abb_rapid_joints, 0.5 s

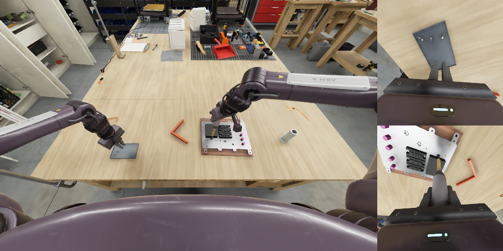R joints 104 46 -112 113 -59 -11 133, 512 -137 213, 34 15 -93, -38 92 0, 36. L joints 71 69 -95 94 -66 -3 0, 434 367 73, 0 -9 -100, 91 -40 3, 8. Torso joints 765. Base. Head 0 55. Camera 128 1 705, 57 0 -82, 0 -100 0
T_ROB_R: MoveAbsJ [103.9,45.7,-112.1,113.2,-59.0,-11.1,132.6], vmax, fine, tool0;
T_ROB_R: g_MoveTo 35.8;
T_ROB_L: MoveAbsJ [71.3,69.1,-94.6,94.0,-66.2,-3.2,-0.5], vmax, fine, tool0;
T_ROB_L: g_MoveTo 8.0;
Set_torso [765.2];
Set_base [0.0,0.0,0.0];
Set_head [-0.1,54.9];

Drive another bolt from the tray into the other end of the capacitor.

T_ROB_R: MoveAbsJ [103.7,45.7,-112.2,113.1,-58.8,-11.3,132.5], vmax, fine, tool0;
T_ROB_R: g_MoveTo 0.0;
T_ROB_L: MoveAbsJ [69.4,69.8,-98.9,90.3,-61.6,-7.3,-8.9], vmax, fine, tool0;
T_ROB_L: g_MoveTo 9.0;
Set_torso [768.5];
Set_base [0.0,0.1,0.0];
